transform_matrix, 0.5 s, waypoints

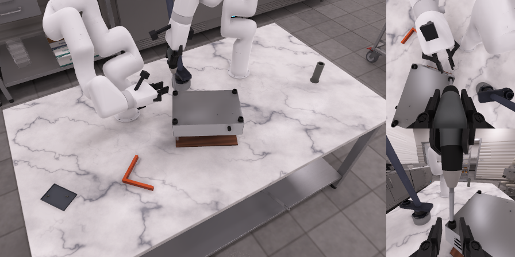R 216 -203 226, -18 97 -17, 98 18 0, 30. L 206 -138 360, -4 -28 -96, -99 14 0, 36. Camera 1110 -552 1049, -58 33 -75, 49 87 0
right matrix: -0.027 0.984 -0.177 0.216 0.172 0.179 0.969 -0.203 0.985 -0.004 -0.174 0.226; gripper: 0.030
left matrix: -0.134 -0.990 -0.038 0.206 -0.950 0.140 -0.280 -0.138 0.282 -0.001 -0.959 0.360; gripper: 0.036

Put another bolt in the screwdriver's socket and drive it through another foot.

left matrix: -0.134 -0.990 -0.038 0.209 -0.950 0.139 -0.280 -0.138 0.283 -0.002 -0.959 0.352; gripper: 0.026
